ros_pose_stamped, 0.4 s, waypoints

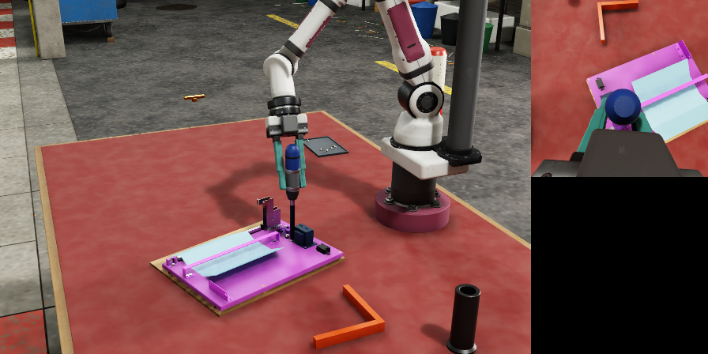R 318 44 914, 8 46 -89, 99 -16 0, 29. Camera 795 1218 1456, -31 -87 -38, -94 34 -2
pose: {position: {x: 0.3179, y: 0.0443, z: 0.9144}, orientation: {x: -0.741, y: -0.628, z: -0.182, w: 0.155}}
gripper: {position: 0.0294}

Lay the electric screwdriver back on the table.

pose: {position: {x: 0.3183, y: 0.0435, z: 0.9171}, orientation: {x: -0.741, y: -0.627, z: -0.182, w: 0.158}}
gripper: {position: 0.0002}
